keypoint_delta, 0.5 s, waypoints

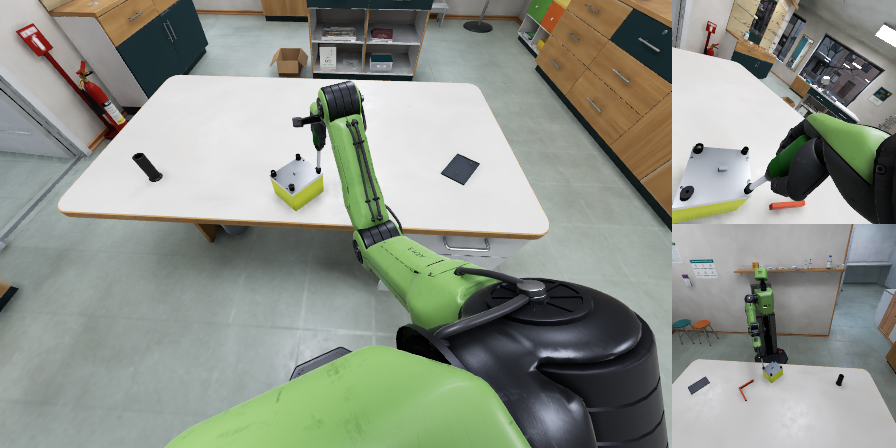R -46 426 575, -7 98 17, -22 -18 96, 28, tips 15 24 124, 24 67 125, 5 67 125, -10 43 56. Base. Head -22 56. Camera 1435, 0 83 56, 100 0 0

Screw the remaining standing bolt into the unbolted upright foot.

R499481500499497512505503484t503532488i497482494m501486495r500500500 B500500500 E500499
